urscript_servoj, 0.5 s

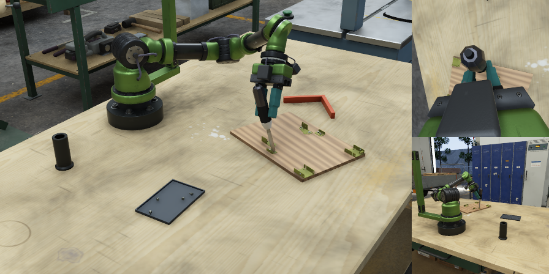R joints -64 102 -118 101 40 114 16, 438 30 887, 16 -50 -85, -98 -2 -18, 28. Camera 1064 -1059 1503, -53 70 -48, 80 59 -2
servoj([-1.1131, 1.7761, -2.0518, 1.7695, 0.7027, 1.9877, 0.2750])
rq_move(180)

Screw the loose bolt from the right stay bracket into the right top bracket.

servoj([-1.1103, 1.7759, -2.0478, 1.7673, 0.6977, 1.9864, 0.2721])
rq_move(255)
